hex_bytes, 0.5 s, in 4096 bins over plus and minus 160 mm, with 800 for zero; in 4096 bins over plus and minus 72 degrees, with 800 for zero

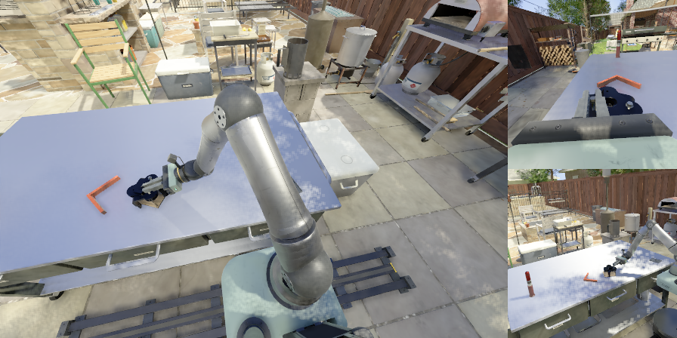R -399 539 337, -93 15 -34, -34 -1 94, 10. Base. Head -13 52. Camera 652, 0 78 62, 100 0 0

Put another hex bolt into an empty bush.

7B47FD80B800800800FF5800800800800800
